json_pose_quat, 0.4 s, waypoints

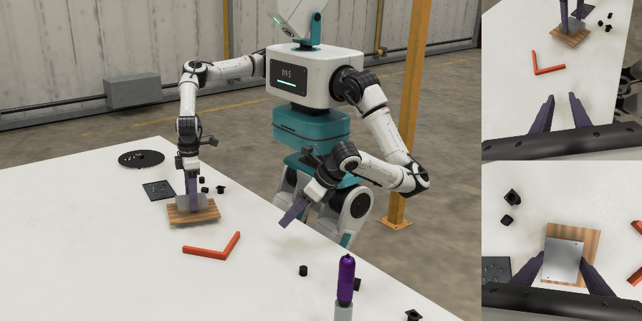R 511 -22 53, 0 -1 -100, 30 95 -1, 82. L 386 331 113, 32 -49 -81, -84 -55 1, 35. Base. Camera 1081 1237 751, -48 -79 -38, -85 52 -2
{"right": {"position": [0.511, -0.022, 0.053], "rotation": [0.001, 0.150, 0.989, -0.004], "gripper": 0.082}, "left": {"position": [0.386, 0.331, 0.113], "rotation": [0.148, 0.838, -0.451, 0.268], "gripper": 0.035}, "base": [0.000, 0.000, 0.000]}

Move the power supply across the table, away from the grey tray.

{"right": {"position": [0.440, 0.012, 0.062], "rotation": [0.000, 0.418, 0.909, -0.001], "gripper": 0.072}}
